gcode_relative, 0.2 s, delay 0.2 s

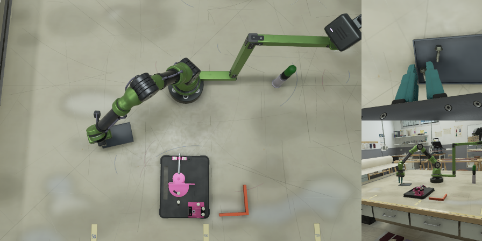R 254 -384 40, -3 -14 -99, -30 94 -12, 18. Camera 417 -34 1364, -18 1 -98, 0 100 1

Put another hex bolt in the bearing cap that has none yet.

G91 G1 X0.1 Y-0.4 Z-5.5
